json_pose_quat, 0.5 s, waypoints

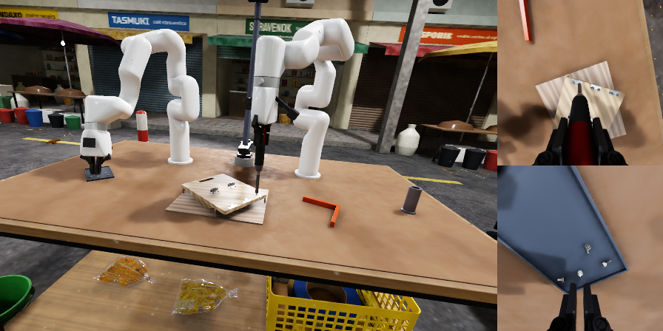R 378 -549 45, 27 5 -96, -18 98 0, 8. L 456 106 246, 1 0 -100, 93 -36 1, 30. Camera 1171 142 391, -94 -9 -32, -12 99 7
{"right": {"position": [0.378, -0.549, 0.045], "rotation": [0.138, -0.091, 0.986, 0.014], "gripper": 0.008}, "left": {"position": [0.456, 0.106, 0.246], "rotation": [0.003, 0.825, 0.565, 0.006], "gripper": 0.030}}

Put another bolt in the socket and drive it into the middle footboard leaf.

{"right": {"position": [0.378, -0.549, 0.040], "rotation": [0.139, -0.091, 0.986, 0.012], "gripper": 0.009}, "left": {"position": [0.456, 0.106, 0.247], "gripper": 0.015}}
